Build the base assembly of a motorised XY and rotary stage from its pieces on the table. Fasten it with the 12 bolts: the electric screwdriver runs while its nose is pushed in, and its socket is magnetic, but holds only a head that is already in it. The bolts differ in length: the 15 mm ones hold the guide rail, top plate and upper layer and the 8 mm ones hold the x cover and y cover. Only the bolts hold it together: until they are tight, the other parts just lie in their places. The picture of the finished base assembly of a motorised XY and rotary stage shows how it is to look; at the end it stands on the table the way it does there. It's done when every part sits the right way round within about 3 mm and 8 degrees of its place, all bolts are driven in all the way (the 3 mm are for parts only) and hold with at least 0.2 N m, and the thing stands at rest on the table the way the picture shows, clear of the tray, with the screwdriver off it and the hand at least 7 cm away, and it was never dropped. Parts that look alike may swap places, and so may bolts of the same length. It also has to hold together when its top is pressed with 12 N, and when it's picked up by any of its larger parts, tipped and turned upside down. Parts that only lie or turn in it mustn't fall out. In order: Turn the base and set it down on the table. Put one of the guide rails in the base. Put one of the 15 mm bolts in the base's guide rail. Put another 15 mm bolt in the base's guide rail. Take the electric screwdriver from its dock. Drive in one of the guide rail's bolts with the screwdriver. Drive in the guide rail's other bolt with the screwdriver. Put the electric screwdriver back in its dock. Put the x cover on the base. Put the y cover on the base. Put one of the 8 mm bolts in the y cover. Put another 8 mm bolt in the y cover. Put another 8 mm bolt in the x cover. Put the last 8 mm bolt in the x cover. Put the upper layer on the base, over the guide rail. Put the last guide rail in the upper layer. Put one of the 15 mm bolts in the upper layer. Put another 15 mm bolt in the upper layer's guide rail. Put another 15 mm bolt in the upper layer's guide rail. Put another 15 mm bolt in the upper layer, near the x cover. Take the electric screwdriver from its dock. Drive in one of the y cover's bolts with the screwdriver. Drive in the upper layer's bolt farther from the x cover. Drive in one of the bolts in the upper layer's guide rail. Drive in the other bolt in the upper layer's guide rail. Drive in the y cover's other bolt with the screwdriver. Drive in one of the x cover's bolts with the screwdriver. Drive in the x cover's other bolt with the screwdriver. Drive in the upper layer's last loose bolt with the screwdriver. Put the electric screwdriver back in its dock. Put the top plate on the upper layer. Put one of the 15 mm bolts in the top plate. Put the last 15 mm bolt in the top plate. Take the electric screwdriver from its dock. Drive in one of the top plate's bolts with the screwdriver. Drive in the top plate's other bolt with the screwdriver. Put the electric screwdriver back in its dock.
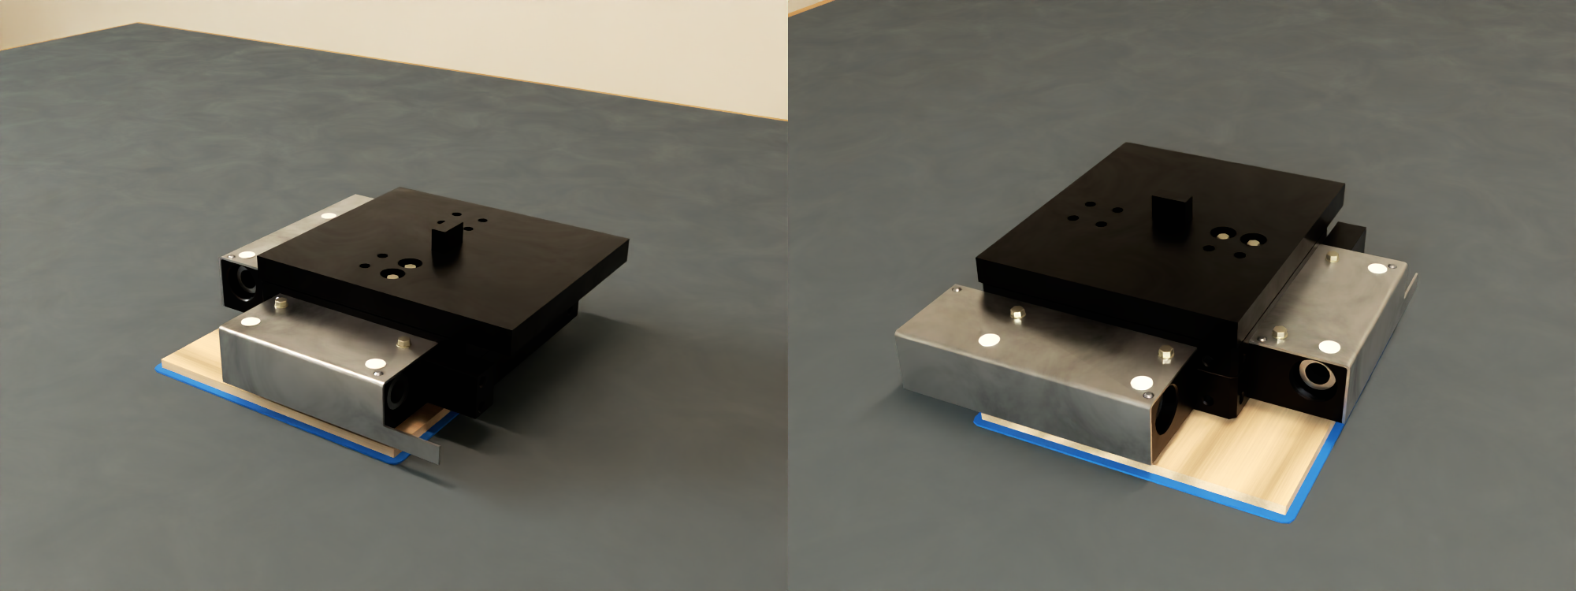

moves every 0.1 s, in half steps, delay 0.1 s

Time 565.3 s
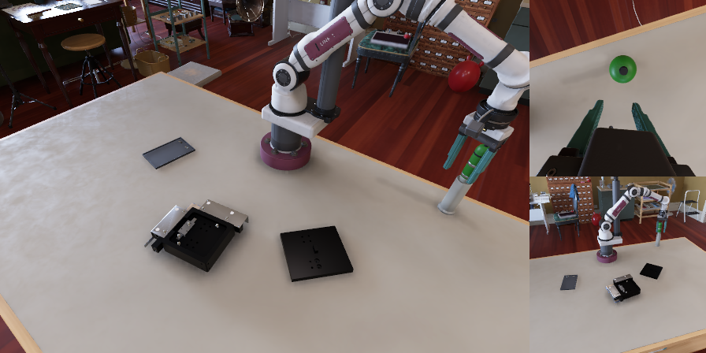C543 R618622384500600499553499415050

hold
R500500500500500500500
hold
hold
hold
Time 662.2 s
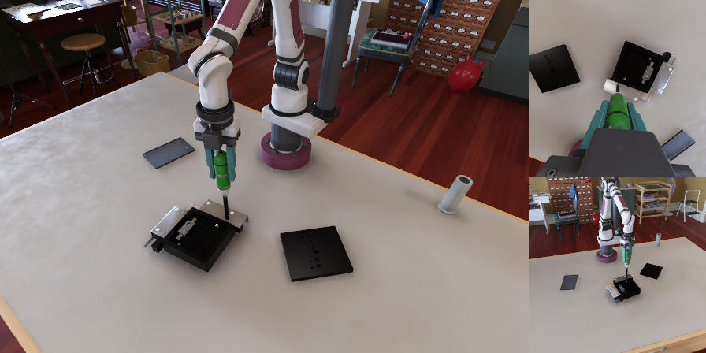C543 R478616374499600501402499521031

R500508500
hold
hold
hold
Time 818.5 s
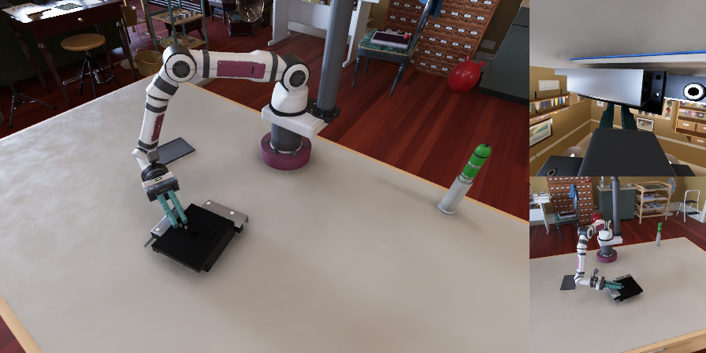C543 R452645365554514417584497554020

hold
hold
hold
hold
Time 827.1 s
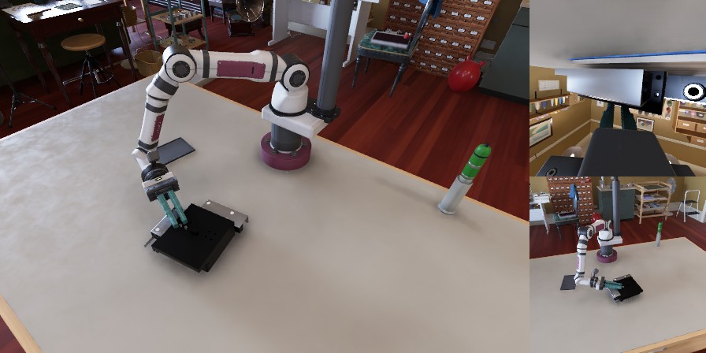C543 R452645365554514417584497554011

R504472499501498502539
R522468491499486511500
R549472481496472522500
R571480474493462531500
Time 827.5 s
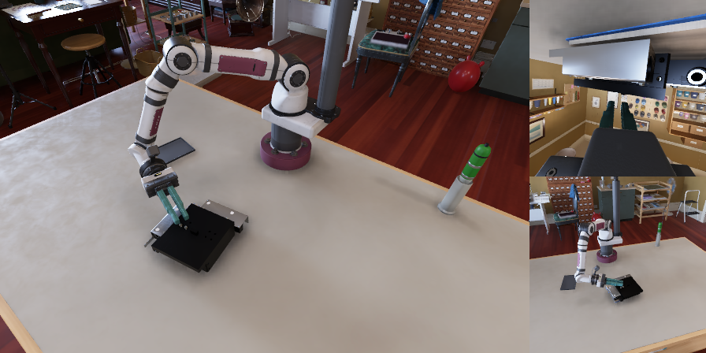C543 R457639363560519422578504562025

R584486472488454537500
R588490473486450538500
R588492473484448536500
R590492474483448534500
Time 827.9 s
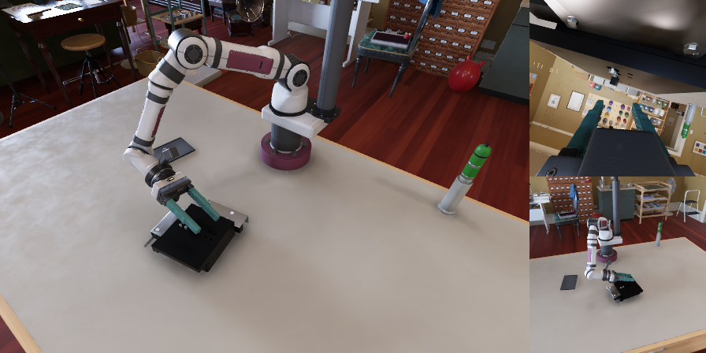C543 R475637357577532444548529583050

R592490478481448533500
R589492483480446531500
R586492486480446531500
R584490489478446530500
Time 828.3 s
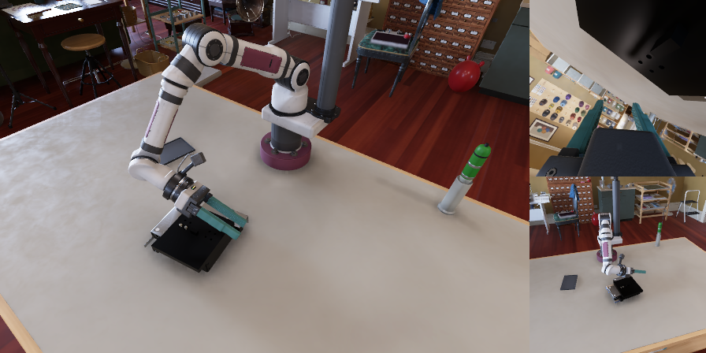C543 R494635352584546471505547588050

R585490491477446526500
R584490495476444524500
R583490498475444522500
R582490500475444520500
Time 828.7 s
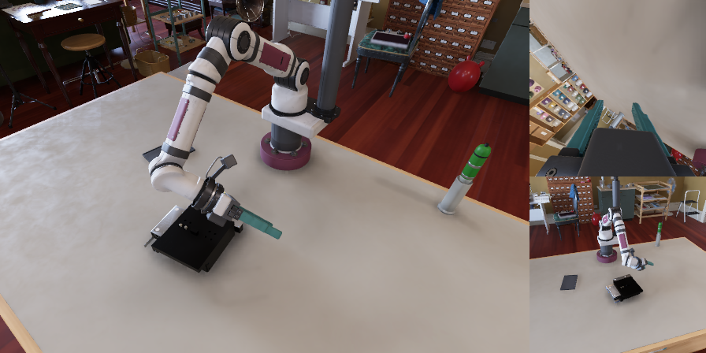C543 R512633351580559496461558571050

R582492500476446518500
R582492502476444516500
R583494504474444516500
R581492506473444515500
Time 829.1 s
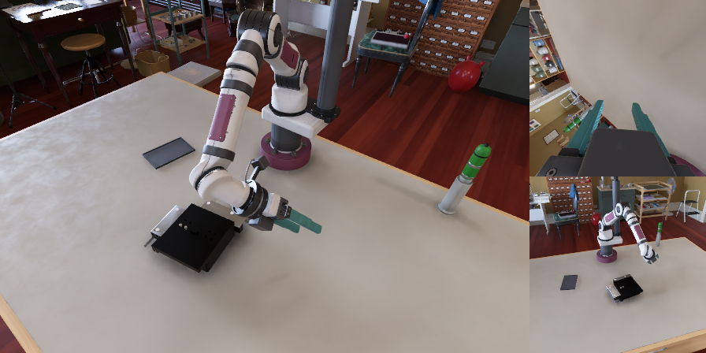C543 R529631351569571515429560537050

R581492511474444512500
R581492513474442512500
R582492515476442510500
R582490517475444508500
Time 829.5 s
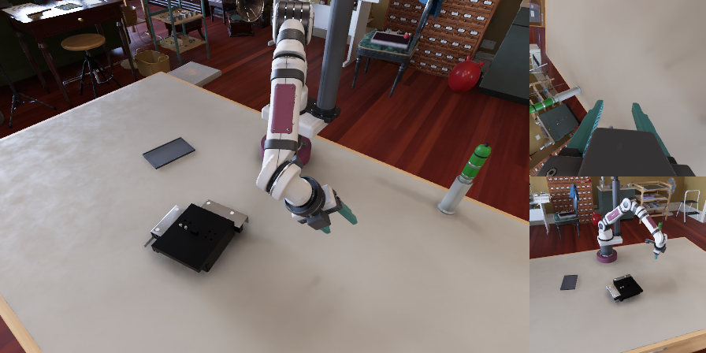C543 R547630353552581527417555492050

R581490519475444508500
R579492520477442507500
R578492522476442505500
R579492524476442503500
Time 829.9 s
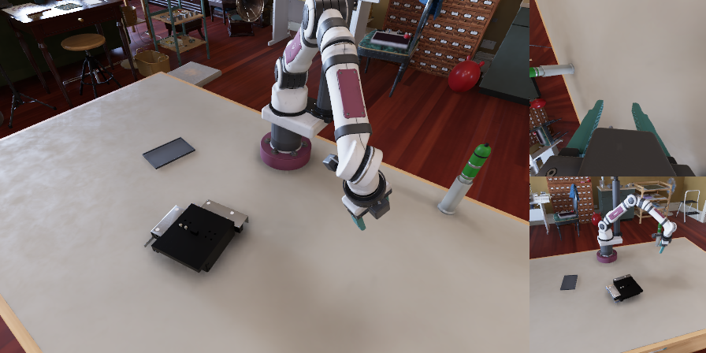C543 R564628357534589531427545448050

R581492525478442503500
R580492528478442503500
R578492530478440503500
R577492533477440501500
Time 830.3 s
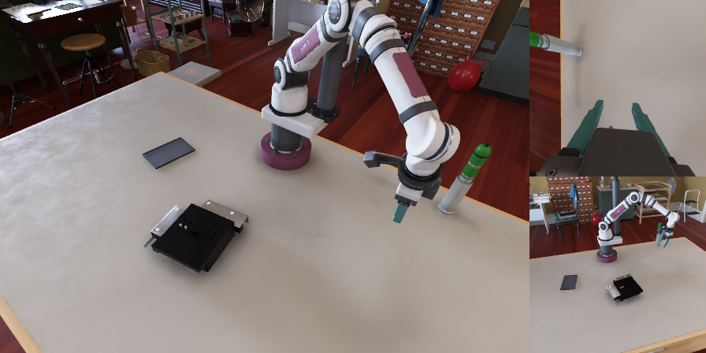C543 R584626363516596525462529412050

R576492537479442500500
R576492542479442500500
R574492544479440500500
R572492545481440500500
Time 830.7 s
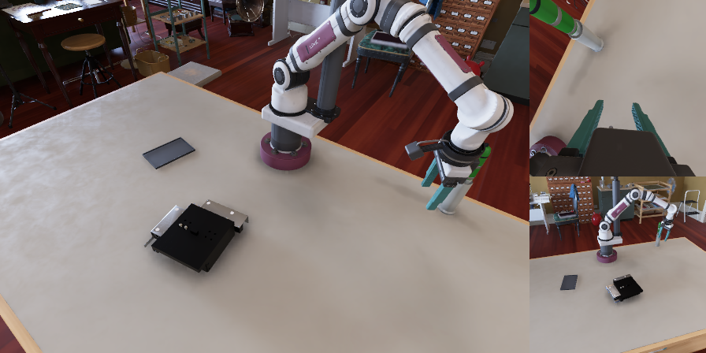C543 R598624371506599516499516401050

R572492545482440501500
R570492545482444501500
R565492547483448499500
R552494539487458498500
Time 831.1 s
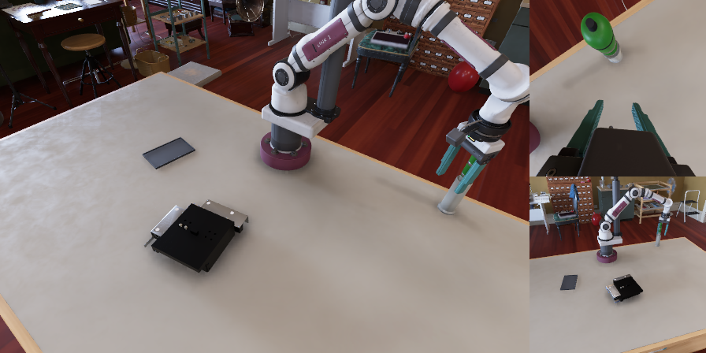C543 R614622381501600503540502409050

R533496525491472499500
R516498512496486499500
R506498505
hold
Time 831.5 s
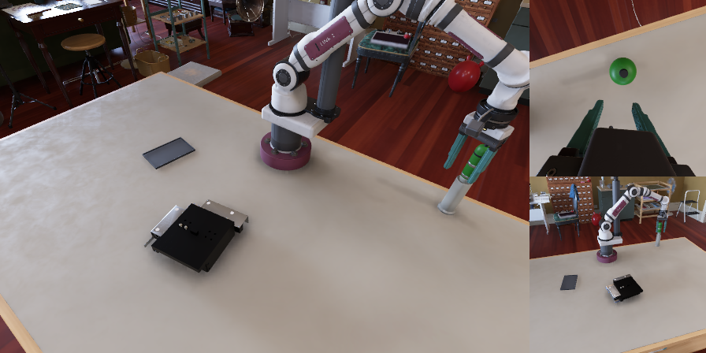C543 R619622384501600499552498415050

hold
hold
hold
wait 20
R507504504
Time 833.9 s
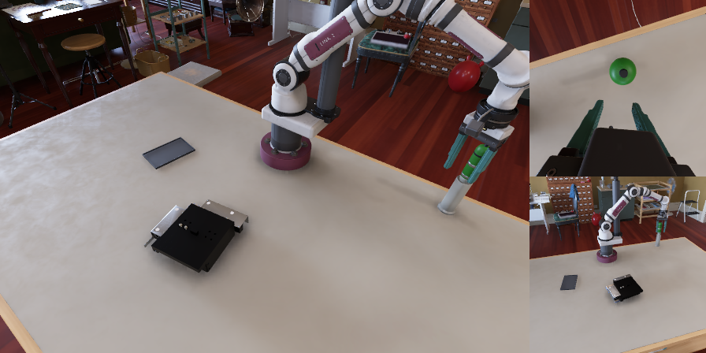C543 R618622384501600499552499415050

R518510511
R529514518500498500500
R536514522
R531512520500500500500
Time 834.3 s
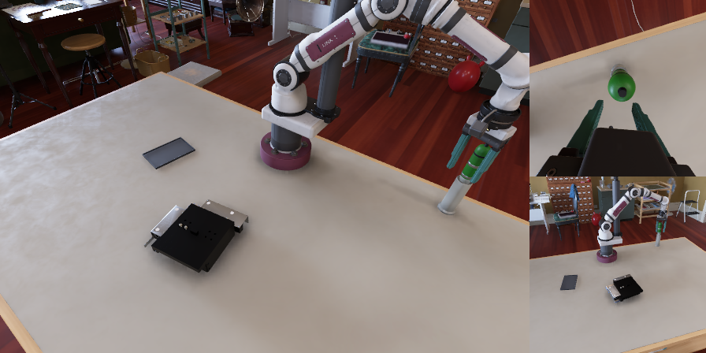C543 R624624388500600499553499415050

R523506514
R518502511
R516500510
R515500508
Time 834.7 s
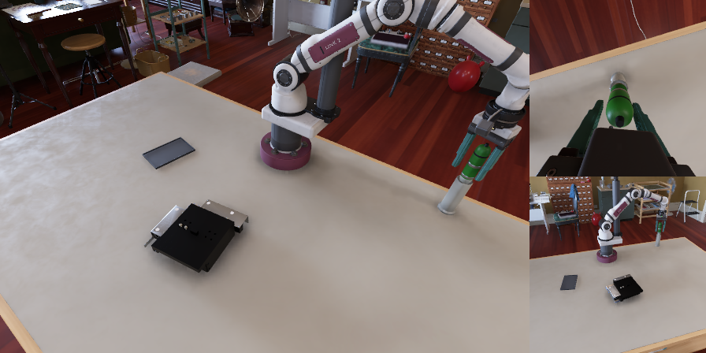C543 R628625390500600499553499415050

R515500508
R515500508
R515500508
R510500505
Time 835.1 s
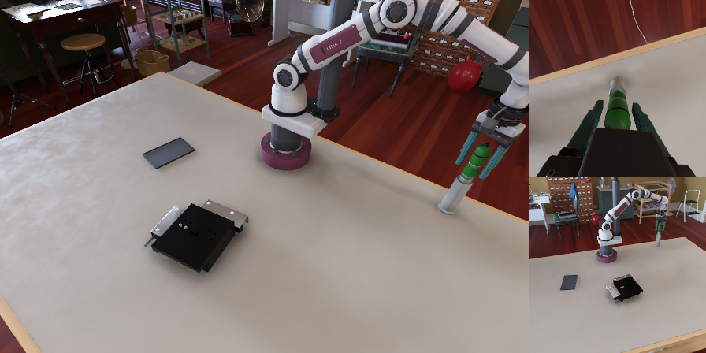C543 R632625392500600499553499415050

R505500503
hold
R500500500500500500460
R500500500500500500460
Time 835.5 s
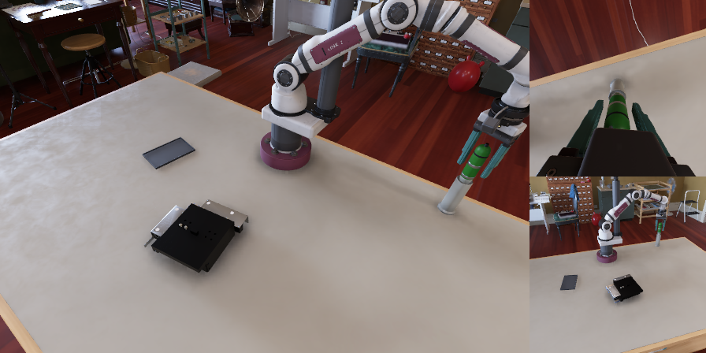C543 R632625392500600499553499415050

R500500500500500500460
R500500500500500500464
hold
hold
hold
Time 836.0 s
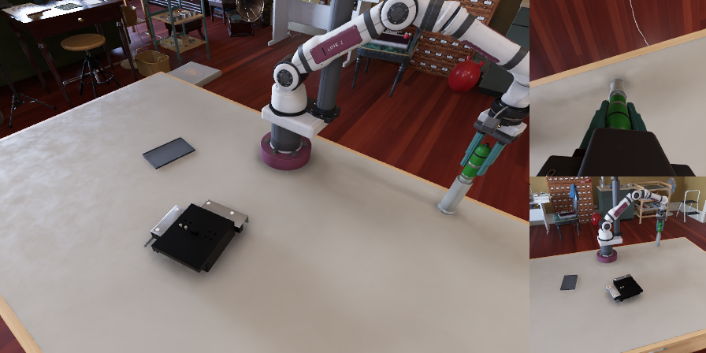C543 R632625392500600499553499415031

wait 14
R500492500
R500476500
R501454502
R501430504
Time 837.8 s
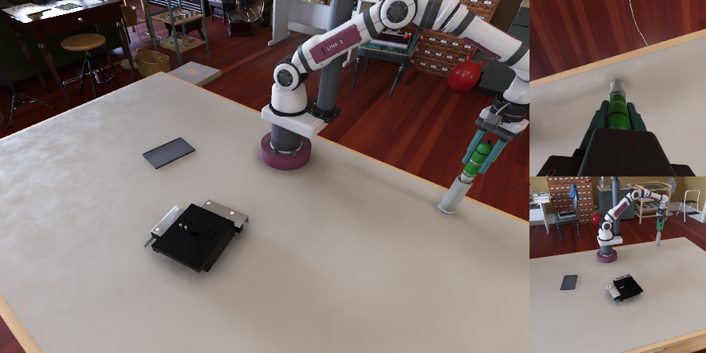C543 R632620393500600499553499415031

R503414503
R502410501
R501410498
R496414495500502500500
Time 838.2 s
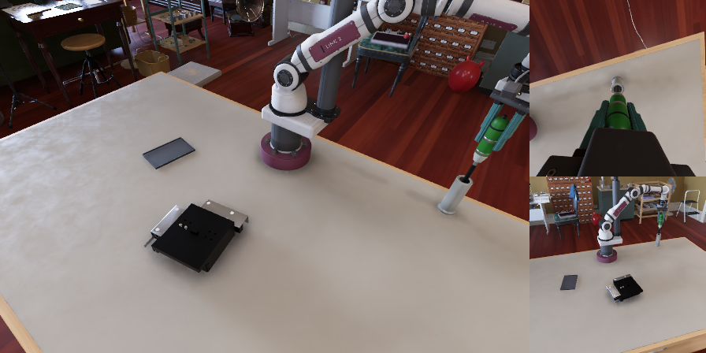C543 R632601393500600499553499415031

R484432482500508500500
R459466454500520500500
R434494428501530502500
R423504421501534502500
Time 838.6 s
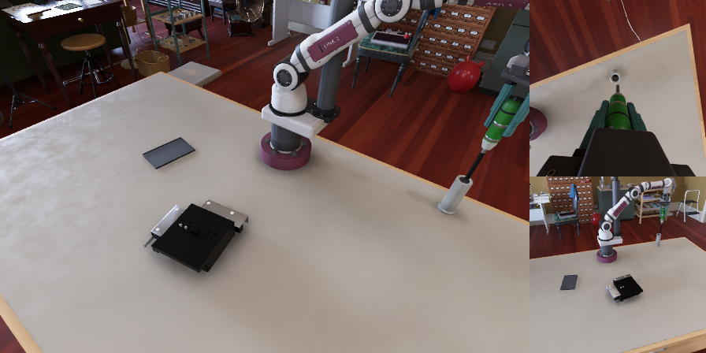C543 R624593384500600499541499409031

R420506422500536500500
R417506427500536500500
R412506431501536502500
R409506434499536502500
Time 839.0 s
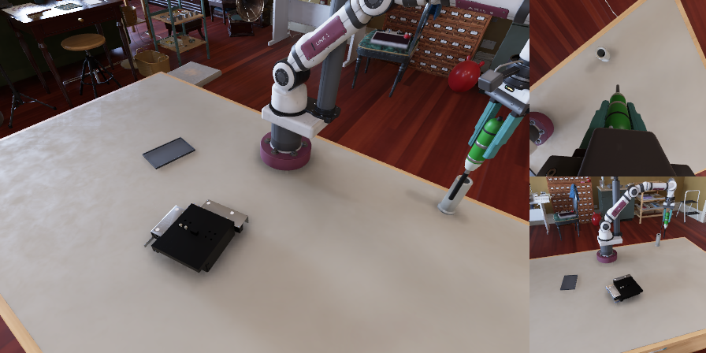C543 R606595368501600500516500401031

R408506438499536502500
R408506440499536502500
R405506443501536502500
R401504449501536502500
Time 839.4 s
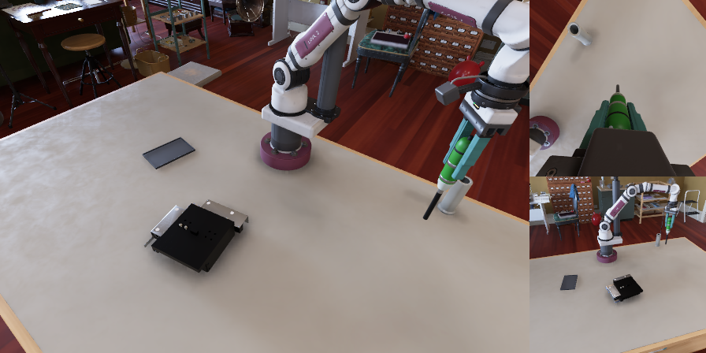C543 R583596354500600500486500401031

R398504454501536502500
R395504459499536502500
R394506461499536502500
R397506465501536502500
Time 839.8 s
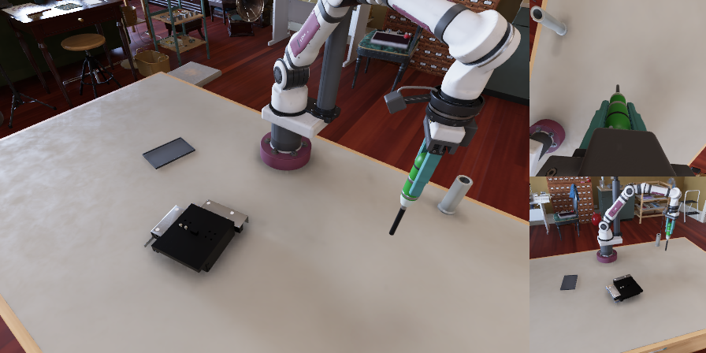C543 R564597347500600499464500407031

R396504467501536502500
R394504474499536502500
R392506481499536502500
R389506486501536502500
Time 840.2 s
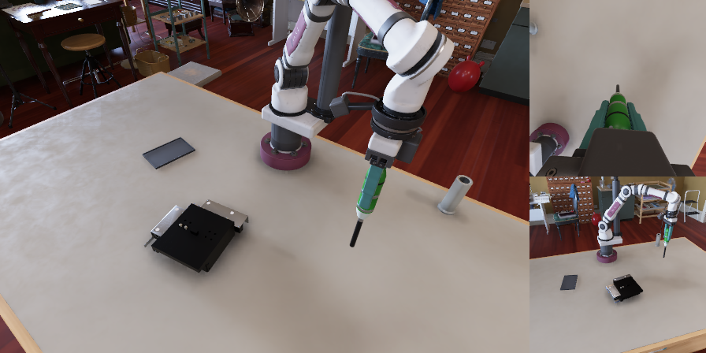C543 R541599341500600500440500420031

R388504490501536502500
R388504495501536502500
R389504499501538502500
R389506505501538502500
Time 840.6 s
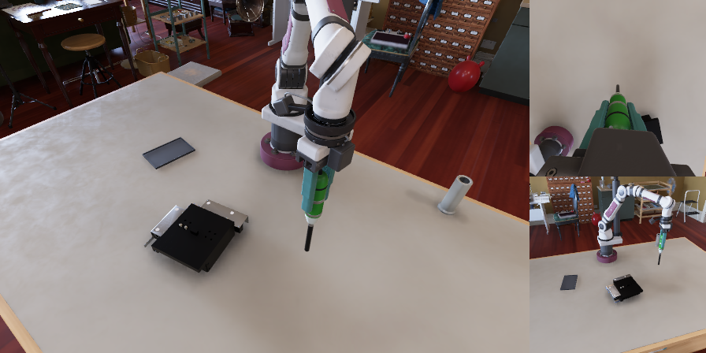C543 R514600341500600500419500442031

R389506513501536502500
R391508521501536502500
R392508525501538502500
R394506528501538502500
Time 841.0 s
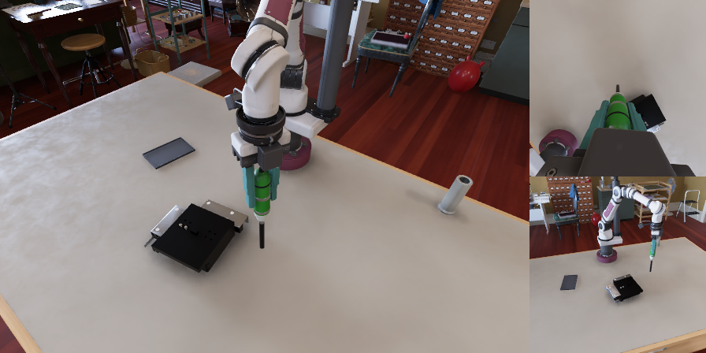C543 R494602345500600500407500463031

R395506532501538502500
R397504538501538502500
R396504542501538502500
R397506546501538502500
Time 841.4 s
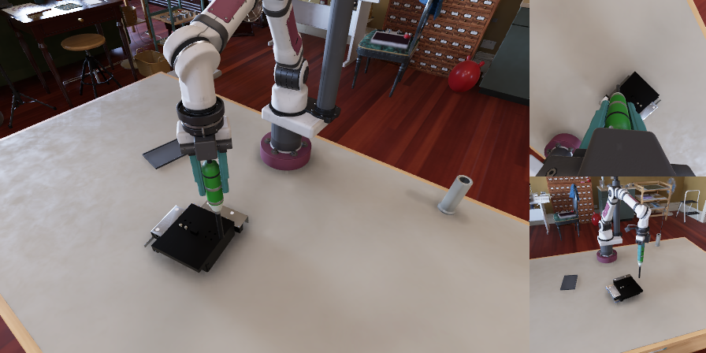C543 R472603353500600500401500490031

R402508549501538502500
R411506550502538501500
R428508545502532499500
R455518531500520500500
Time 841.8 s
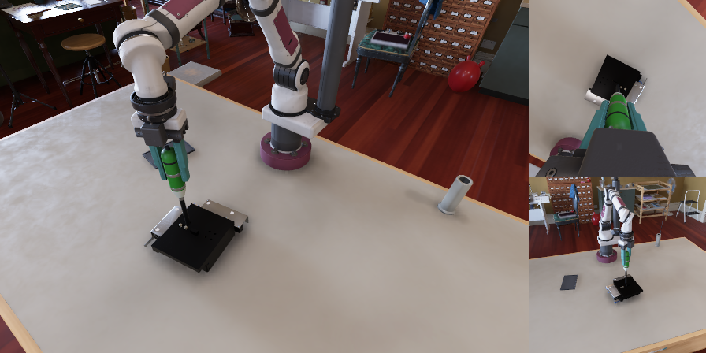C543 R452605364501600500402501518031

R476522516501510502500
R490518507
R498510501
hold
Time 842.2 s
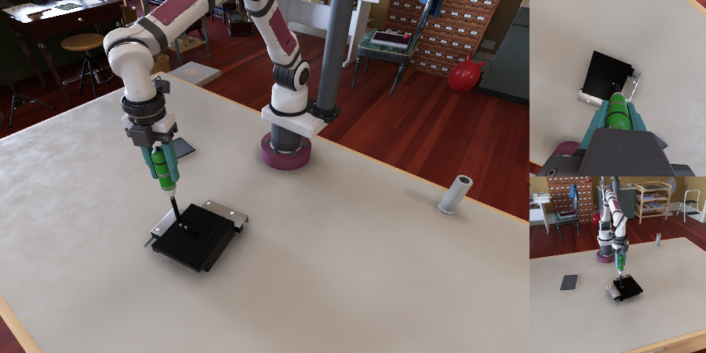C543 R450609365500600501402500520031

hold
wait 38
R501502502
R503506503
R503506503
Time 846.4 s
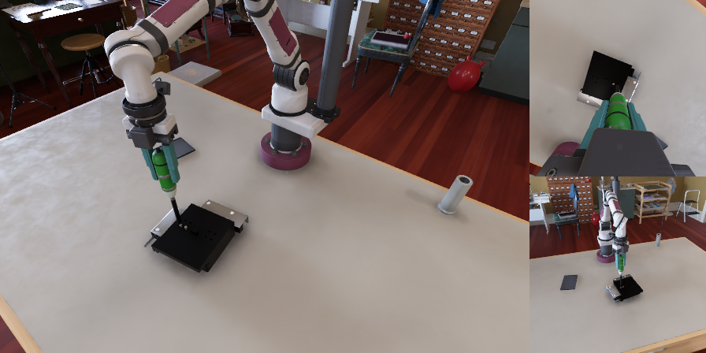C543 R450609366500600501402500520031

hold
hold
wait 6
R499498498
R499496498
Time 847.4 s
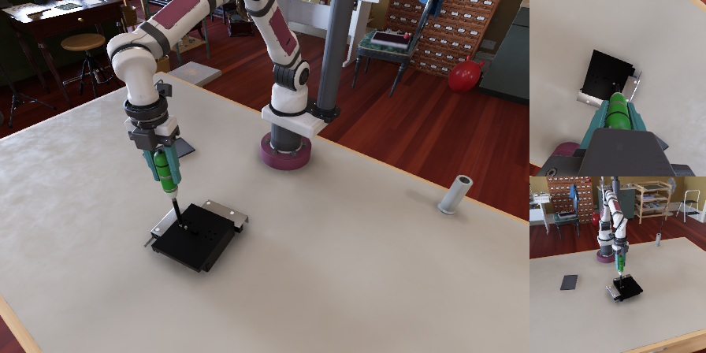C543 R451610366500600501402500520031

hold
hold
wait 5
R500500500
R500504500
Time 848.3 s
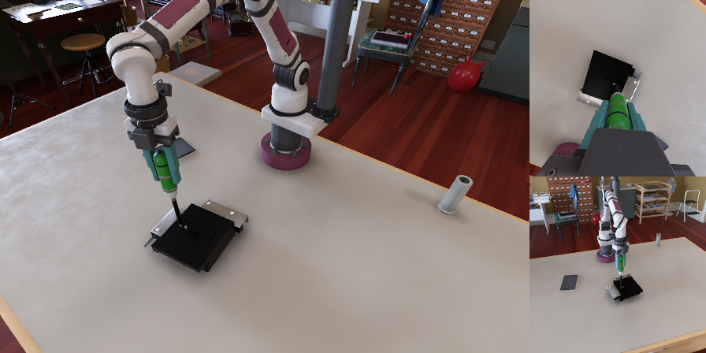C543 R451610366500600501402500520031

R500506500
R500508500
R502508499
R502508499
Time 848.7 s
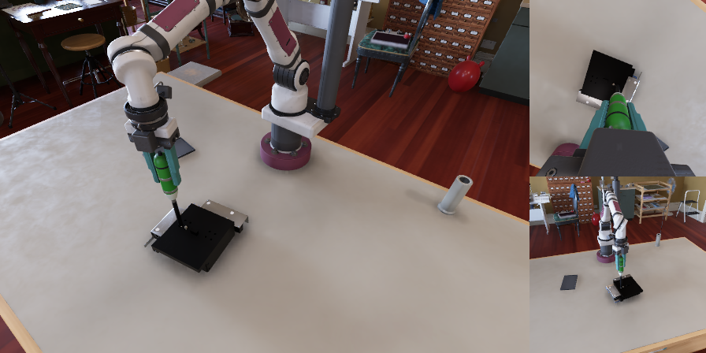C543 R451611366500600501402500520031

hold
R500506500
hold
R500508500
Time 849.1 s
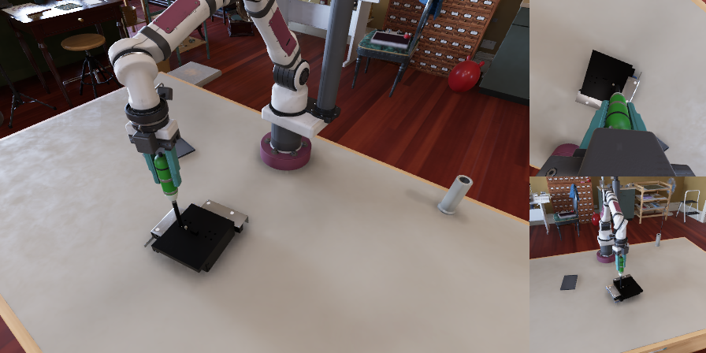C543 R451612365500600501402500520031

hold
hold
hold
hold
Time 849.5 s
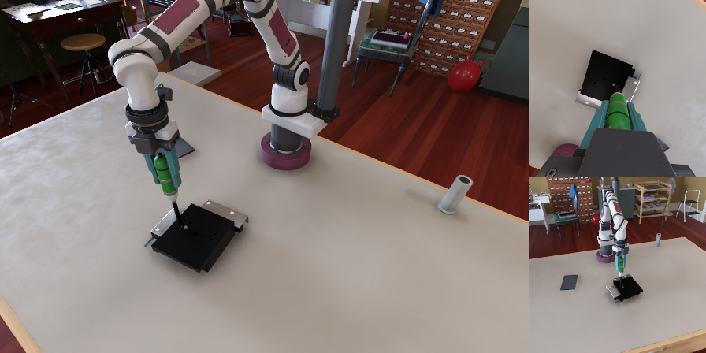C543 R450612365500600501402500520031

R502506499
R502508499
hold
hold
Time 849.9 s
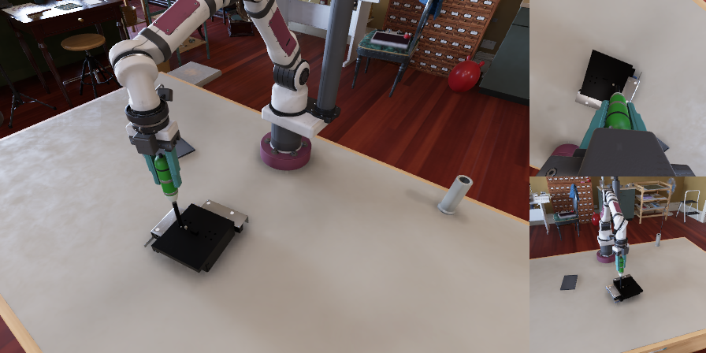C543 R451612365500600501402499520031

hold
hold
R500508500
hold
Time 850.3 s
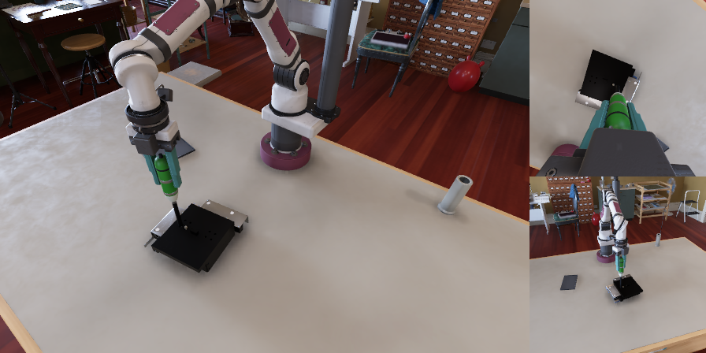C543 R451612365500600501402500520031

hold
hold
hold
R502508501
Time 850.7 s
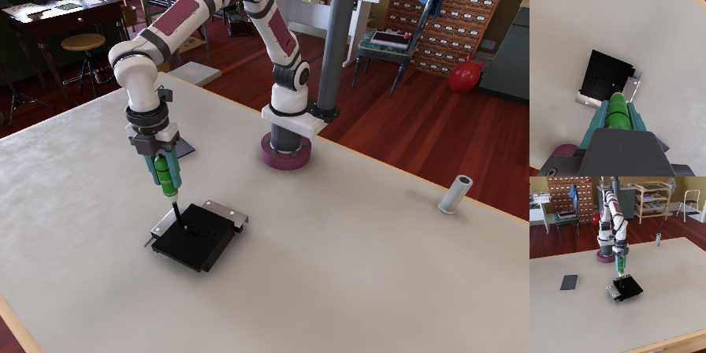C543 R450612365500600501402500520031

hold
hold
R500506500
R500508500
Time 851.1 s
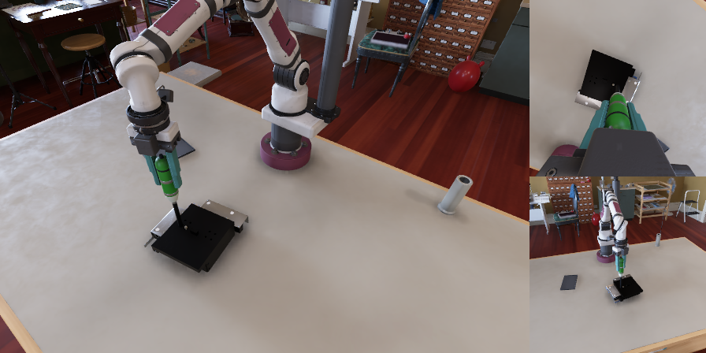C543 R451613366500600501402499520031

hold
hold
hold
hold
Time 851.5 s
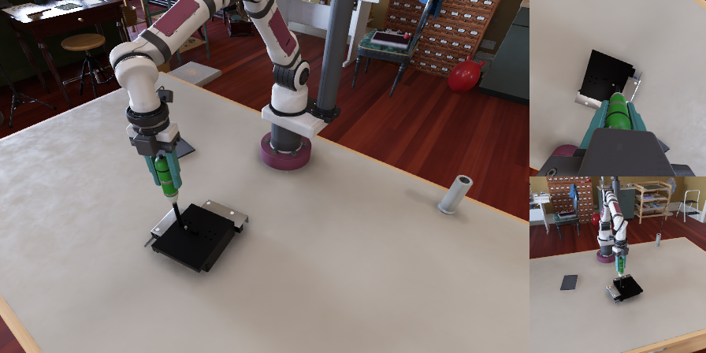C543 R451613366500600501402500520031

R502508499
hold
hold
hold
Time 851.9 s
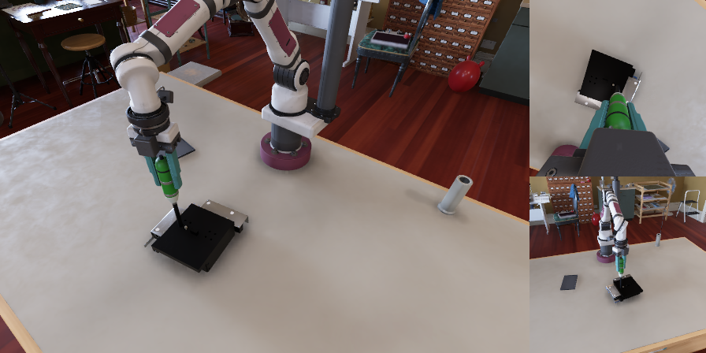C543 R451613365500600501402499520031

hold
R500508500
hold
hold
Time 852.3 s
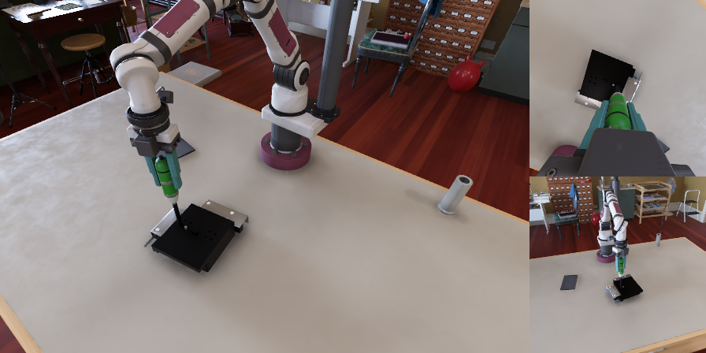C543 R451613365500600501402500520031

hold
hold
R502508499
hold
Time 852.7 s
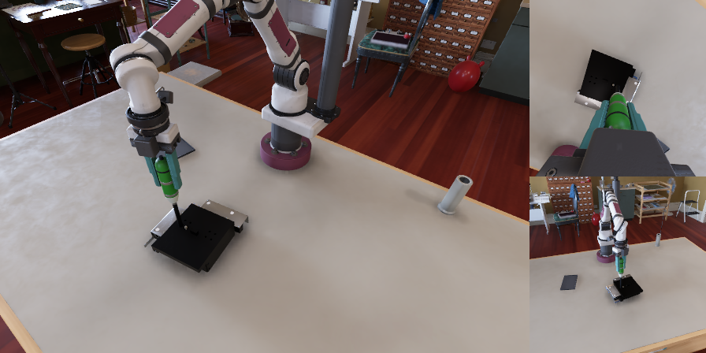C543 R451614365500600501402499520031

hold
hold
R501508502
hold
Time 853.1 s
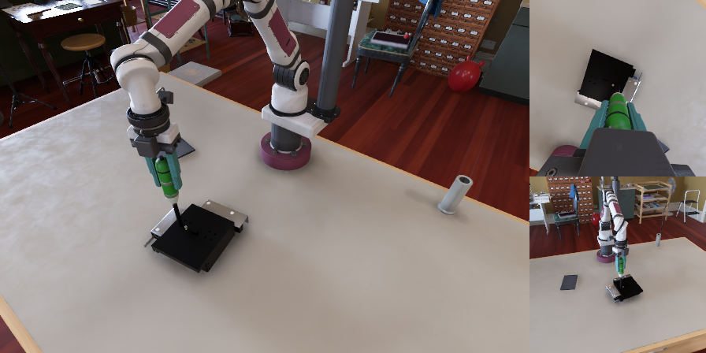C543 R451614365500600501402499520031

hold
hold
hold
hold
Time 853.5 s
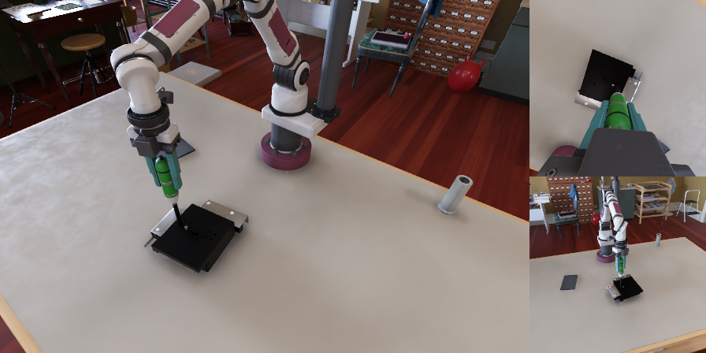C543 R451614366500600500402500520031

hold
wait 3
R500506500
R502496499
R502488501
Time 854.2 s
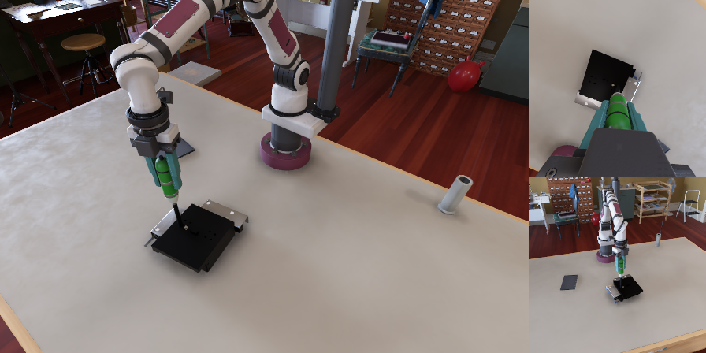C543 R451613365500600501402500520031

R502482501
R504476499
R515478493
R522486489
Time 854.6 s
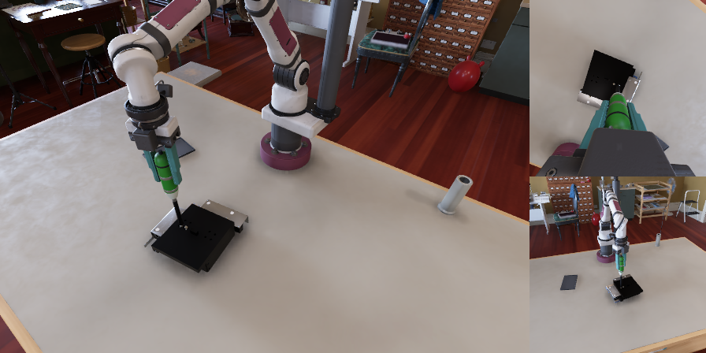C543 R452609365500600501402500521031

R516496491
R507502496
hold
hold
